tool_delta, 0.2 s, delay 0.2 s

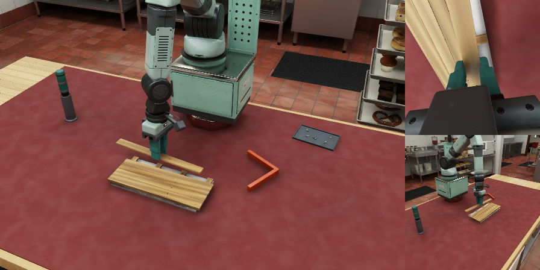R -138 725 911, -4 100 -6, 48 7 87, 24. Camera 811, 0 59 81, 100 1 0

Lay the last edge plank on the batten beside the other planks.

R470523537500499491497
